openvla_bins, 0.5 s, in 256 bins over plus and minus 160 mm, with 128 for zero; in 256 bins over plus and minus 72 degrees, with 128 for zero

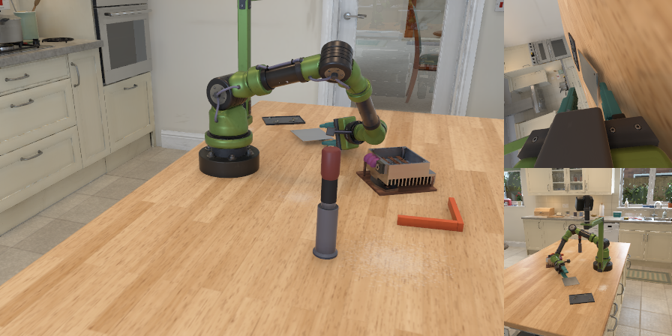R 237 -108 1515, -49 -3 87, 15 98 12, 44. Camera 485, 0 -93 -36

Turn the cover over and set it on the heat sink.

125 127 131 128 128 128 118
